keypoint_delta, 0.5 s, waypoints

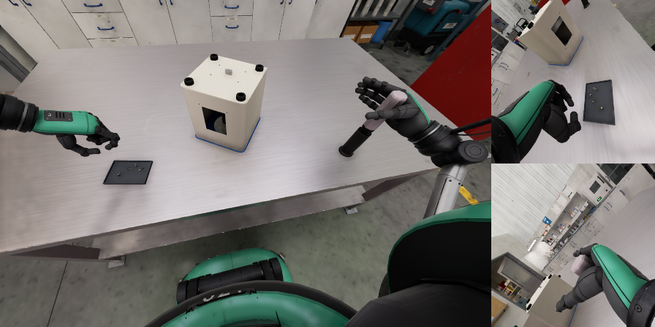R 312 239 349, -97 -4 22, 22 -11 97, 96, tips 15 -13 123, 21 104 125, 4 107 125, -13 106 121, -28 104 102. L -364 377 265, 0 100 0, -85 0 -53, 4, tips 17 -33 106, 18 -61 108, 7 -43 74, -10 -40 66, -21 -39 59. Base. Camera 441, 4 85 53, 100 -5 0

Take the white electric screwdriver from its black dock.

R497499501t502506501i500489502m500495500r500499500l500501500 L500500500496500498504500502t500500500m500500500r500500500l501500501 B500500500
